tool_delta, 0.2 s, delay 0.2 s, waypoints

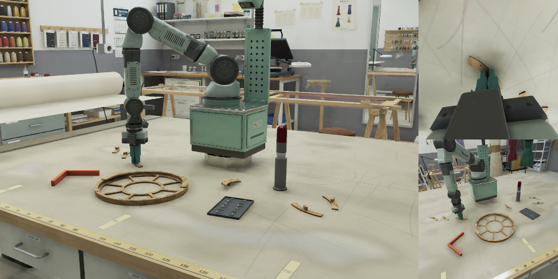R -300 447 1644, 0 100 1, -99 0 15, 7. Camera 465, 0 22 98, 100 0 0

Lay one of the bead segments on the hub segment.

R539494460500501500493
